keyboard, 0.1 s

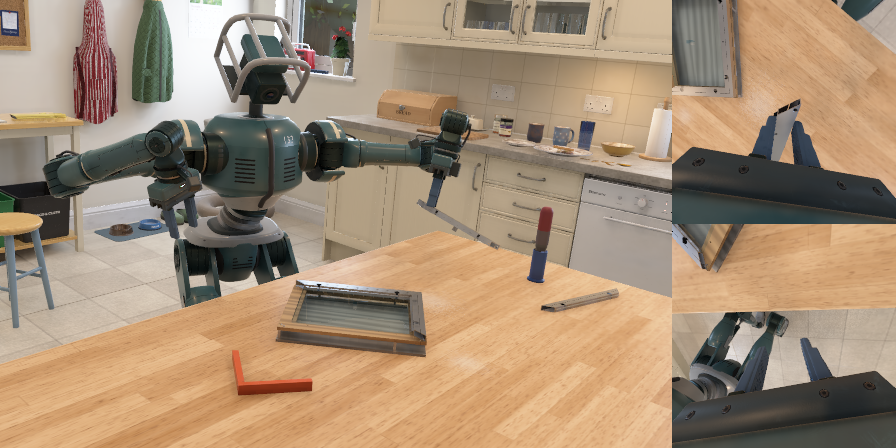R -305 427 1375, 14 96 24, -53 27 -80, 46. L 276 390 1620, -18 97 -15, 28 20 94, 23. Base. Camera 614, 2 28 96, 100 -7 0

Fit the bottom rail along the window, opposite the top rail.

R> d9 r2 s2 i3 e2 l2 L> a13 r1 s9 k2 j2 x23
